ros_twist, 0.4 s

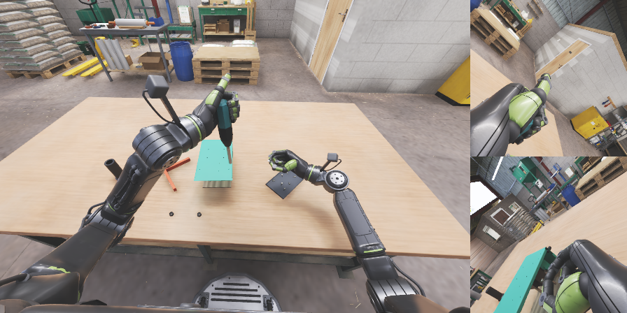R 497 -102 917, -8 99 -14, 100 8 -1, 0, tips 18 39 106, 19 51 108, 7 44 67, -10 42 59, -21 40 54. L 456 -19 1174, 23 -97 -1, -97 -23 1, 0, tips 54 -100 78, 22 -36 69, 5 -35 72, -11 -36 74, -28 -43 78. Base. Head 2 47. Camera 102 2 1367, 68 2 -73, 3 -100 0

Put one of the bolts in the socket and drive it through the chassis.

right_twist: {linear: {x: 0.002, y: 0.015, z: 0.025}, angular: {x: 0.70, y: 0.07, z: 0.07}}
right_gripper: {position: 0.000}
right_thumb: {thumb_x: 0.000, thumb_y: 0.000, thumb_z: 0.000}
right_index: {index_x: 0.000, index_y: 0.000, index_z: 0.000}
right_middle: {middle_x: 0.000, middle_y: 0.000, middle_z: 0.000}
right_ring: {ring_x: 0.000, ring_y: 0.000, ring_z: 0.000}
right_little: {little_x: 0.000, little_y: 0.000, little_z: 0.000}
left_twist: {linear: {x: 0.056, y: -0.171, z: 0.106}, angular: {x: 0.08, y: 0.01, z: -0.18}}
left_gripper: {position: 0.000}
left_thumb: {thumb_x: 0.000, thumb_y: 0.000, thumb_z: 0.000}
left_index: {index_x: 0.000, index_y: 0.000, index_z: 0.000}
left_middle: {middle_x: 0.000, middle_y: 0.000, middle_z: 0.000}
left_ring: {ring_x: 0.000, ring_y: 0.000, ring_z: 0.000}
left_little: {little_x: 0.000, little_y: 0.000, little_z: 0.000}
cmd_vel: {linear: {x: 0.000, y: 0.000}, angular: {z: 0.000}}
head: {pan: 0.00, tilt: 0.00}
